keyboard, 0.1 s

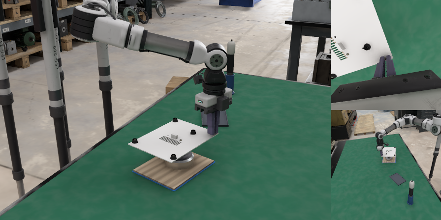R 136 557 1119, 1 100 0, 74 0 67, 6. Base. Camera 670, 0 40 92, 100 1 0

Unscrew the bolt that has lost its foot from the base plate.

> a1 q4 x6
